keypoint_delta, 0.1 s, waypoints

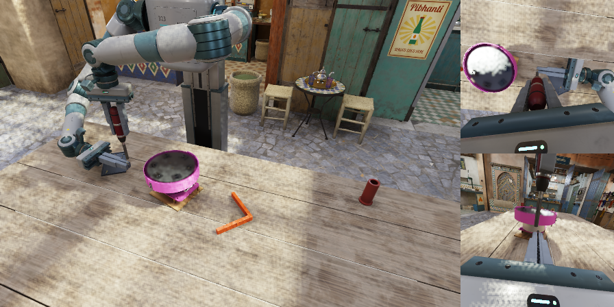R -384 614 756, 94 10 -33, -33 1 -94, 3. L -372 466 761, -1 100 0, -100 -1 7, 30. Base. Camera 698, 1 59 81, 100 -2 0

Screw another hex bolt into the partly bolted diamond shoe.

R501500500501500504498500495 L498503493511501501490501502 B500500500
